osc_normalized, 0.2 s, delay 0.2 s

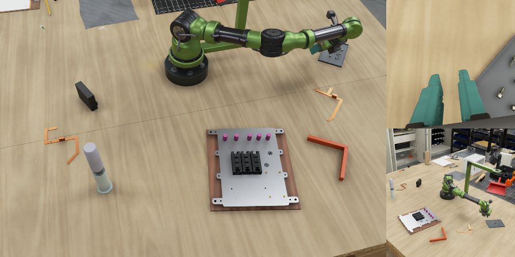R 54 517 51, -53 -11 -84, -21 98 1, 23. Camera 1047 -240 1033, -59 15 -79, 24 97 0

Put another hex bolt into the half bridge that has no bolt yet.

[0.031, 0.101, 0.006, 0.042, 0.257, -0.350, 0.50]
